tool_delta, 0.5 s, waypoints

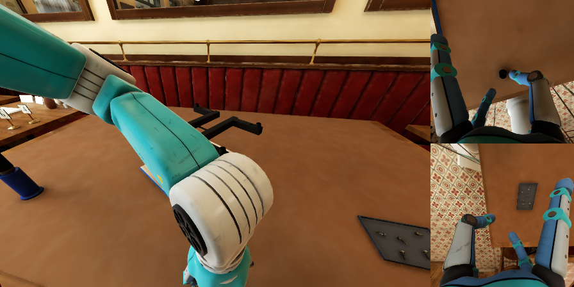R 389 61 17, -1 100 0, 84 1 54, 36, tips 0 -25 123, 95 0 110, 0 25 123, -93 0 112. L 6 327 77, 0 100 0, 98 0 21, 37, tips 0 25 123, 96 0 109, 0 -25 123, -96 0 109. Base. Head 28 34. Camera 1132, 0 56 83, 100 0 0

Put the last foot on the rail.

R500500500500500500499t500500500i501500499m500500500r497500497 L499501530500500500501t500500500i500500500m500499500r500500500 B500500500
